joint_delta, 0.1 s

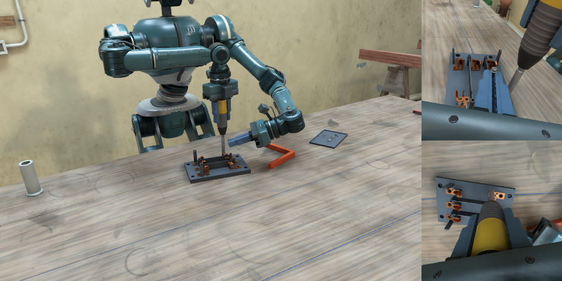R joints 91 11 -91 90 -89 89 -111, 435 20 162, 0 0 -100, -18 98 0, 35. L joints 55 19 -59 50 -55 89 -98, 486 28 89, -43 -85 -31, -89 45 0, 3. Torso joints 356. Base. Camera 1364 -434 529, -84 37 -40, 43 90 -6

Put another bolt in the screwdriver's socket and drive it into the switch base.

R496501497499498496498486 L481483493520488463505497 B500500500
